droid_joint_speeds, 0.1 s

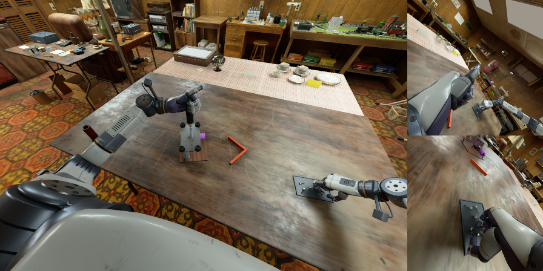R joints 51 65 -75 77 117 -49 -75, 513 -377 12, 0 -1 -100, 40 92 -1, 12, tips 17 28 106, 17 66 108, 7 44 74, -10 40 66, -21 39 60. L joints 18 48 -12 99 130 -55 16, 514 196 309, -26 -97 -3, -97 26 -2, 0, tips 66 -95 79, 22 -35 64, 5 -34 67, -11 -33 67, -28 -42 74. Torso joints 702. Base. Head 22 49. Camera 121 28 651, 60 24 -76, 37 -93 0

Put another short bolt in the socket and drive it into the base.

[-0.04, -0.04, 0.01, -0.07, 0.02, 0.01, -0.06, 0.87, 0.000, 0.000, 0.000, 0.000, 0.000, 0.000, 0.000, 0.000, 0.000, 0.000, 0.000, 0.000, 0.000, 0.000, 0.000, 0.00, 0.00, 0.00, 0.00, 0.00, 0.00, 0.00, 1.00, 0.000, 0.000, 0.000, 0.000, 0.000, 0.000, 0.000, 0.000, 0.000, 0.000, 0.000, 0.000, 0.000, 0.000, 0.000, 0.000, 0.000, 0.000, 0.00, 0.00, 0.00]
